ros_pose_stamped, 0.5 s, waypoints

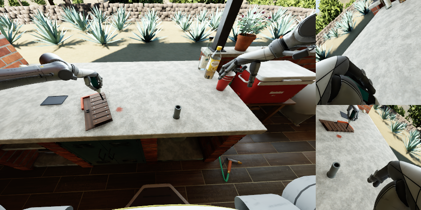R 539 -379 281, 0 0 -100, 64 77 0, 104, tips 9 -10 133, 26 112 135, 7 112 136, -11 43 71. L 702 360 148, 7 0 -100, -84 54 -6, 22, tips 16 -32 133, 25 -65 135, 6 -75 136, -11 -65 131. Base. Camera 135 -4 554, 69 -3 -72, -4 -100 0
right_pose: {position: {x: 0.5387, y: -0.3785, z: 0.2809}, orientation: {x: -0.342, y: -0.940, z: 0.001, w: 0.001}}
right_gripper: {position: 0.1037}
right_thumb: {thumb_x: 0.0088, thumb_y: -0.0098, thumb_z: 0.1331}
right_index: {index_x: 0.0258, index_y: 0.1123, index_z: 0.1349}
right_middle: {middle_x: 0.0071, middle_y: 0.1122, middle_z: 0.1357}
right_ring: {ring_x: -0.0111, ring_y: 0.0434, ring_z: 0.0711}
left_pose: {position: {x: 0.7017, y: 0.3596, z: 0.1481}, orientation: {x: -0.481, y: 0.876, z: -0.017, w: 0.032}}
left_gripper: {position: 0.0217}
left_thumb: {thumb_x: 0.0156, thumb_y: -0.0319, thumb_z: 0.1331}
left_index: {index_x: 0.0248, index_y: -0.0650, index_z: 0.1347}
left_middle: {middle_x: 0.0061, middle_y: -0.0746, middle_z: 0.1358}
left_ring: {ring_x: -0.0114, ring_y: -0.0651, ring_z: 0.1308}
base: {forward: 0.0000, left: 0.0000, turn_left: 0.000}

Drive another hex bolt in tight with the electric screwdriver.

right_pose: {position: {x: 0.5389, y: -0.3785, z: 0.2808}, orientation: {x: -0.342, y: -0.940, z: 0.000, w: 0.001}}
right_gripper: {position: 0.1032}
right_thumb: {thumb_x: 0.0092, thumb_y: -0.0098, thumb_z: 0.1337}
right_index: {index_x: 0.0260, index_y: 0.1124, index_z: 0.1346}
right_middle: {middle_x: 0.0071, middle_y: 0.1124, middle_z: 0.1356}
right_ring: {ring_x: -0.0111, ring_y: 0.0431, ring_z: 0.0703}
left_pose: {position: {x: 0.7015, y: 0.3599, z: 0.1422}, orientation: {x: -0.481, y: 0.876, z: -0.016, w: 0.031}}
left_gripper: {position: 0.0066}
left_thumb: {thumb_x: 0.0136, thumb_y: -0.0569, thumb_z: 0.1241}
left_index: {index_x: 0.0233, index_y: -0.0590, index_z: 0.1328}
left_middle: {middle_x: 0.0062, middle_y: -0.0592, middle_z: 0.1301}
left_ring: {ring_x: -0.0104, ring_y: -0.0611, ring_z: 0.1297}
base: {forward: 0.0000, left: 0.0001, turn_left: 0.000}
